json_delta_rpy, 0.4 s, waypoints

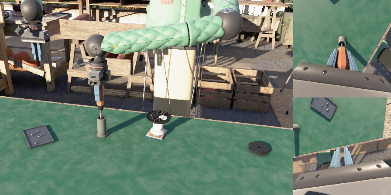R 638 -558 281, 0 0 -100, 1 -100 0, 12. L 768 -228 183, 0 0 -100, -100 -1 0, 29. Base. Camera 1753 144 668, -89 -16 -42, -19 98 3

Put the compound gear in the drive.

{"right": {"position": {"x": -0.1, "y": -0.3, "z": 0.4}, "rotation": {"roll": -0.1, "pitch": 0.0, "yaw": 0.0}}, "left": {"position": {"x": 0.1, "y": 0.0, "z": -28.8}, "rotation": {"roll": 0.0, "pitch": -0.2, "yaw": 0.0}, "grip": 0.00}}
